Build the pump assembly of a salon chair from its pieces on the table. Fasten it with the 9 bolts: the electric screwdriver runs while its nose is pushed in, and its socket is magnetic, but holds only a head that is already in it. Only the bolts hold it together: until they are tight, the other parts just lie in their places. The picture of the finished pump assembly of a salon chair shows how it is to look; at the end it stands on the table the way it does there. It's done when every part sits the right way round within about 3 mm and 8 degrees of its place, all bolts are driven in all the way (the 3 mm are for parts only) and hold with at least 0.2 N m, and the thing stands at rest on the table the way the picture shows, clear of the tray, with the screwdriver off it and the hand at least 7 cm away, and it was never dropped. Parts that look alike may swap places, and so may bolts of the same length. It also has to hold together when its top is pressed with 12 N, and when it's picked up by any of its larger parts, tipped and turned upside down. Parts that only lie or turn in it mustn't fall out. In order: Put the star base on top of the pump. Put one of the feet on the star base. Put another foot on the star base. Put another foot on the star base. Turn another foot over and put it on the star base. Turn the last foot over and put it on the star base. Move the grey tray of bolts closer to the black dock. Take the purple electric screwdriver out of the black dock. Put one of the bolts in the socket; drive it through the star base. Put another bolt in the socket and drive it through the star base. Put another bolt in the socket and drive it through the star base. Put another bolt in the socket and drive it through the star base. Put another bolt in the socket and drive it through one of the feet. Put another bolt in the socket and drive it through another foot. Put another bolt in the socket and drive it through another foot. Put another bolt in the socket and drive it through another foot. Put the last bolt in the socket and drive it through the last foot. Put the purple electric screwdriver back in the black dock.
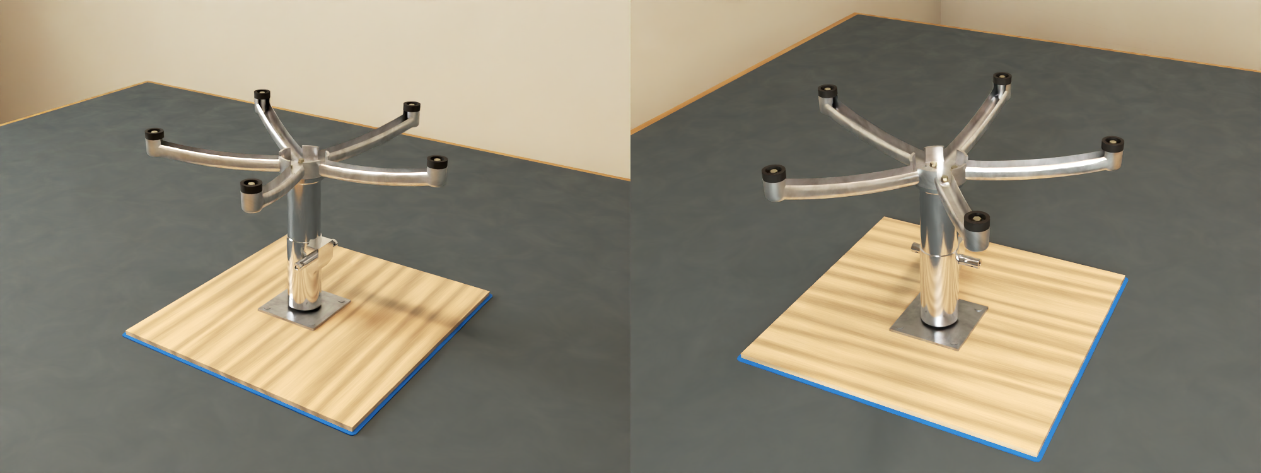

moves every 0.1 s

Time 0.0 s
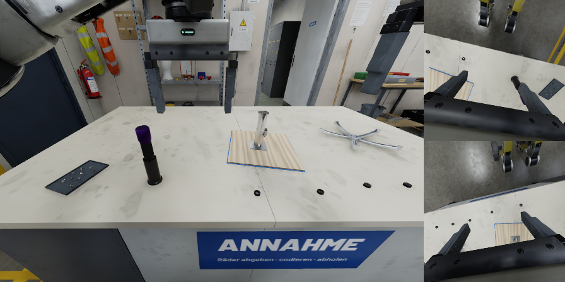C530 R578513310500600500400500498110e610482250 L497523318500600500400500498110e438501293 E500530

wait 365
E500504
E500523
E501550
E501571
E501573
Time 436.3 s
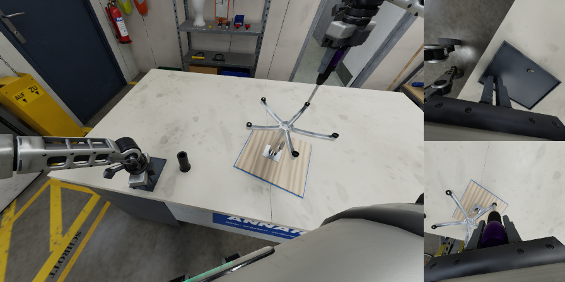C550 R600560377501600501595499531037e607516306 L446642314500600500483500599006e407542273 E482550

hold
R500502501
hold
hold
hold
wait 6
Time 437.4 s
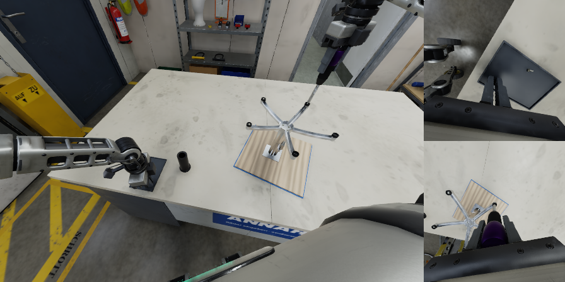C550 R600560377500600500595499531037e607516306 L446642314500600500483500599006e407542273 E482550

R500500500 L496499501
R500497500 L491498502
L490498502
L493500501
R500500500 L496502501
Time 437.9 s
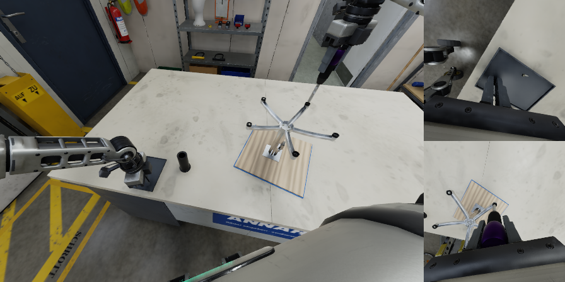C550 R600559377500600500595500531037e607515306 L442642315500600500484500599006e406541272 E482550

R500501500 L499501500500500500514
R500502500 L500500500500500500506
R500502500
L503500501500494500500
L508499502500486500500
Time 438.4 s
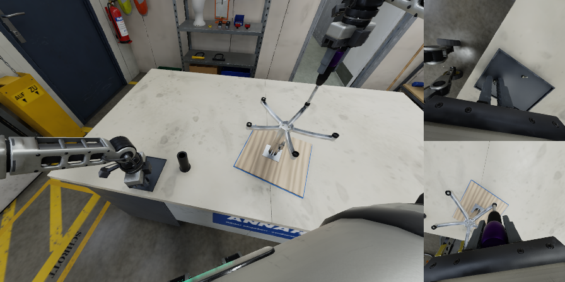C550 R600561377500600500595500531037e608516305 L442642315500600500480500598012e406542272 E482550

L509500503500485500500
L506501502500489500488
L503502500500494500500
hold
hold
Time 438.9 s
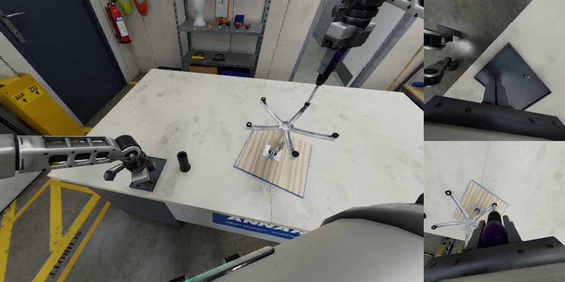C550 R600561377500600501595500531037e607516306 L445642316500600500463500593002e408543273 E482550

L501501499500500500500
hold
hold
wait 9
L499500500
L499490499
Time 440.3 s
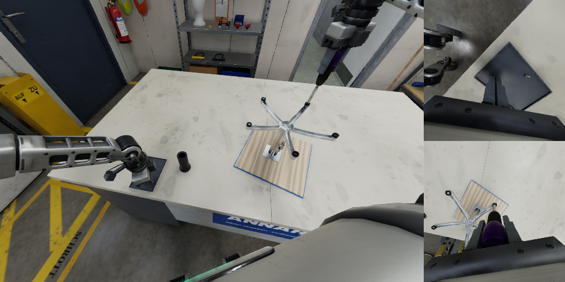C550 R600561377500600500595500531037e607516305 L445642316500600500463499593002e408542273 E482550

R499499499 L500478500500502499500
R499499499 L503468504502510496500
R500500500 L506464507505520493500
R500501500 L508469510508527490500
R500501500 L510477512510531489500
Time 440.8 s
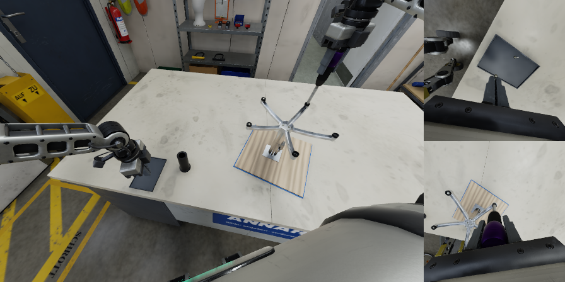C550 R600561377500600500595500531037e608516305 L447626318510599506489495599002e401535268 E482550

L511480513513533490500e488496488
R500500500 L511480512515533490500
L511480512516532491500
L510481511517531492500
L510480512519530493500
